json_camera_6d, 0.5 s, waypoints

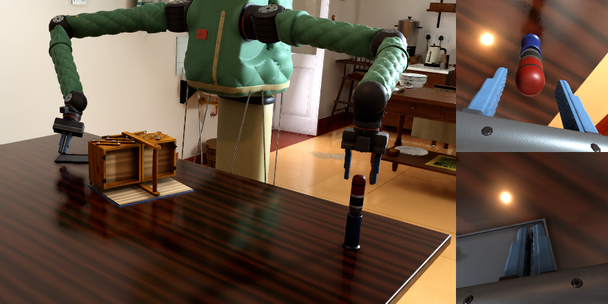R -635 -7 2089, -14 92 -37, -98 -19 -10, 6. L 348 64 1426, -5 96 27, 92 15 -35, 59. Camera 631, 5 -96 -27
{"right": {"position": [-0.635, -0.007, 2.089], "rotation": [0.166, -0.347, -0.923, -0.976, -0.190, -0.104], "gripper": 0.006}, "left": {"position": [0.348, 0.064, 1.426], "rotation": [0.377, -0.229, 0.897, 0.925, 0.147, -0.351], "gripper": 0.059}}

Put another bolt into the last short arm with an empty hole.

{"right": {"position": [-0.538, -0.073, 2.034], "rotation": [-0.340, -0.219, -0.915, -0.937, 0.164, 0.309], "gripper": 0.000}, "left": {"position": [0.348, 0.064, 1.426], "rotation": [0.377, -0.229, 0.898, 0.925, 0.147, -0.351], "gripper": 0.059}}
